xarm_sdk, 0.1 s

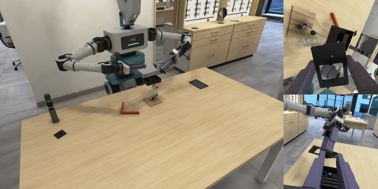R 397 -83 310, 0 99 -17, 100 0 -1, 26. L 381 87 231, -13 -83 -55, 41 -55 73, 69. Base. Camera 1342 -708 784, -71 46 -53, 56 83 -3
right.set_servo_cartesian([396.7, -82.9, 310.0, -176.6, -80.2, 86.5])
right.set_gripper_position(170)
left.set_servo_cartesian([380.8, 87.3, 231.0, 126.9, 24.1, 8.2])
left.set_gripper_position(459)
base.move(0.0, 0.0, 0.0)

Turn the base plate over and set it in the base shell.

right.set_servo_cartesian([395.8, -53.7, 325.5, -180.5, -87.8, 90.4])
left.set_servo_cartesian([378.0, 56.1, 275.5, 110.7, 16.5, -2.5])
left.set_gripper_position(392)
base.move(0.1, 0.0, 0.0)
